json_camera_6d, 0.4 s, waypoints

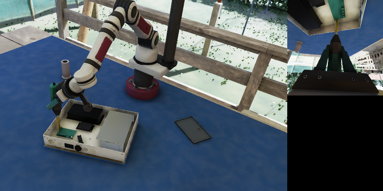R -335 32 972, -63 36 69, -52 46 -72, 34. Camera 768, 9 -81 -58
{"arm": {"position": [-0.335, 0.032, 0.972], "rotation": [0.573, 0.813, 0.107, -0.519, 0.460, -0.720], "gripper": 0.034}}

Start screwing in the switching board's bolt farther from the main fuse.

{"arm": {"position": [-0.332, 0.031, 0.974], "rotation": [0.573, 0.813, 0.107, -0.519, 0.461, -0.720], "gripper": 0.000}}
